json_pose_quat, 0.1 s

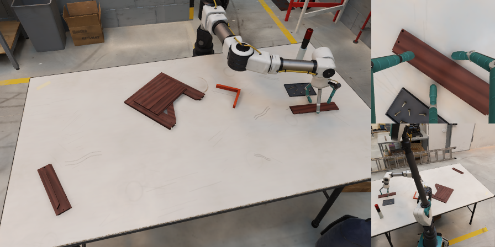R 727 -343 784, 28 10 -96, -82 -49 -29, 80, tips 0 -46 200, 40 23 200, -40 23 199. Base. Camera 456 -1519 1783, -23 61 -76, 93 36 1
{"arm": {"position": [0.727, -0.343, 0.784], "rotation": [0.112, -0.857, 0.494, -0.098], "gripper": 0.080, "thumb": [0.000, -0.046, 0.200], "index": [0.040, 0.023, 0.200], "middle": [-0.040, 0.023, 0.199]}, "base": [0.000, 0.000, 0.000]}

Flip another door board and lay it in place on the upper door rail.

{"arm": {"position": [0.727, -0.343, 0.779], "rotation": [0.113, -0.857, 0.494, -0.098], "thumb": [0.000, -0.047, 0.200], "index": [0.039, 0.023, 0.200], "middle": [-0.040, 0.023, 0.200]}}
